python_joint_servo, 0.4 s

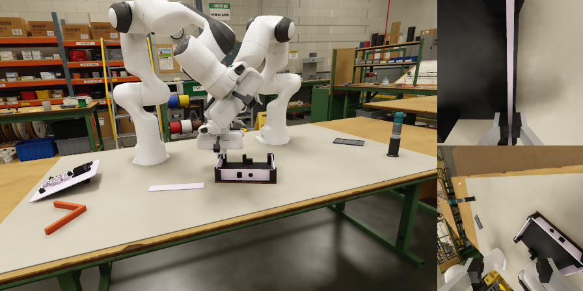R joints -9 10 32 121 55 45 -16, 588 -56 1047, 0 70 -71, 0 -71 -70, 60. L joints 32 25 24 133 -23 25 48, 326 -75 823, -1 1 -100, -45 -89 0, 3. Camera 1278 -384 1172, -91 29 -29, 32 95 -5
right.servo_j([-0.154, 0.177, 0.562, 2.115, 0.951, 0.794, -0.277])
right.gripper.move(0.060)
left.servo_j([0.555, 0.443, 0.417, 2.330, -0.407, 0.444, 0.843])
left.gripper.move(0.003)

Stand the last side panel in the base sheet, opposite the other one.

left.servo_j([0.577, 0.476, 0.389, 2.322, -0.436, 0.419, 0.865])
left.gripper.move(0.000)
